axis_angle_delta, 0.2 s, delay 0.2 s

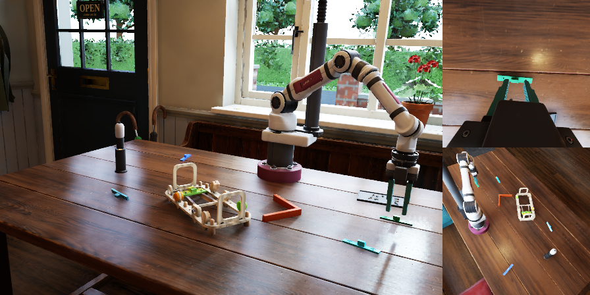R 203 438 39, 0 0 -100, -5 -100 0, 32. Camera 1375 488 471, -85 -46 -24, -49 87 3

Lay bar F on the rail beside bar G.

position: -0.1 0.4 -1.7; rotation: 1.00 -0.01 -0.03 0.1; gripper: 3.0
